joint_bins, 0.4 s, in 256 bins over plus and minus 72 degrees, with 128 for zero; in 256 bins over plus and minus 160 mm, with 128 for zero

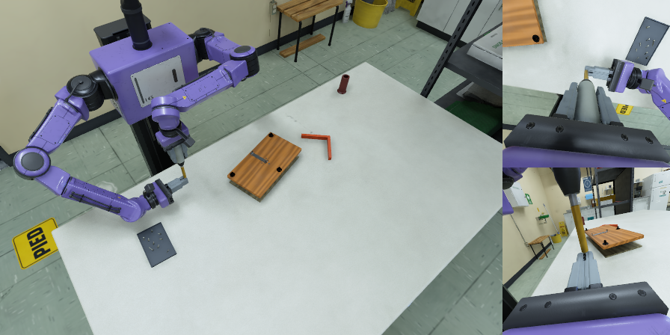R joints 76 63 60 104 32 -62 55, 400 -109 103, 0 100 -2, 100 0 0, 3. L joints 105 2 89 89 -41 -109 -59, 402 -102 249, 1 0 -100, -2 -100 -1, 32. Torso joints 725. Base. Camera 1097 -345 1088, -47 38 -79, 63 78 0

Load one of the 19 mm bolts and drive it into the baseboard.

128 128 128 128 128 128 128 15 128 128 128 128 128 128 128 0 128 128 128 128
